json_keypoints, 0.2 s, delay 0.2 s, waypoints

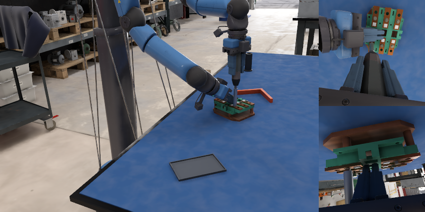R 489 -63 64, 35 71 -61, -90 43 -1, 4. L 514 -91 196, 1 0 -100, 49 87 0, 31. Base. Camera 852 -1228 559, -47 79 -39, 87 49 -6
{"right": {"points": [447.7, -149.1, 136.8, 500.1, -68.5, 63.9, 478.5, -58.2, 63.8]}, "left": {"points": [513.1, -90.7, 315.8, 526.6, -68.9, 195.9, 501.6, -113.2, 195.8]}, "base": [0.0, 0.0, 0.000]}

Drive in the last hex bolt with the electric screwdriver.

{"right": {"points": [445.7, -148.2, 132.2, 498.8, -68.9, 58.2, 474.5, -57.3, 58.1]}, "left": {"points": [524.2, -75.7, 332.4, 528.4, -67.4, 212.3, 518.4, -85.2, 212.5]}, "base": [0.1, -0.5, 0.000]}
